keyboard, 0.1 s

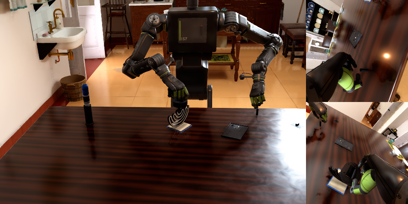R 101 674 1554, 6 100 5, 78 -2 -62, 25, tips 16 19 107, 17 74 107, 6 44 74, -10 40 66, -21 39 59. L 545 783 1666, 30 93 -22, 59 0 81, 10, tips 17 -29 106, 18 -65 108, 6 -43 74, -10 -40 66, -21 -39 59. Base. Camera 828, -1 40 92, 100 4 0

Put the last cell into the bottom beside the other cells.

R> r4 w1 L> x1
